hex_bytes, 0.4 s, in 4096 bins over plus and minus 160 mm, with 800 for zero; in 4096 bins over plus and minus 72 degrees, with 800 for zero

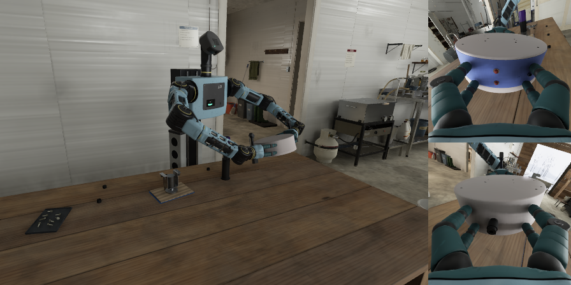R 265 413 1197, 65 14 75, 75 -30 -59, 91, tips 18 -53 131, 19 55 131, -19 49 131, -19 -46 132. L 399 412 1357, -60 14 -79, -73 30 61, 93, tips 18 56 130, 19 -53 131, -19 -47 132, -19 51 132. Base. Camera 1320, 1 30 95, 100 -2 0

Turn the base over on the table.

6D07927EC8506D091C5098008008008007F480A8008328008007A17F66E986D8417B36D26E74AF80482D8058007AF7FD8007BA7FF800856800800800800
